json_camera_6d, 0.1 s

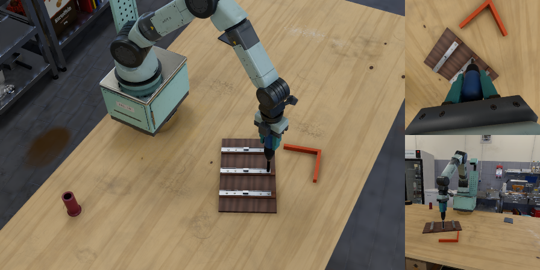R 215 22 1638, 6 64 77, 76 47 -45, 36. Camera 1465, -6 -64 -77
{"arm": {"position": [0.215, 0.022, 1.638], "rotation": [0.647, -0.613, 0.453, 0.760, 0.469, -0.450], "gripper": 0.036}}

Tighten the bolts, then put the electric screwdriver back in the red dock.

{"arm": {"position": [0.215, 0.026, 1.642], "rotation": [0.647, -0.613, 0.453, 0.760, 0.469, -0.451], "gripper": 0.026}}
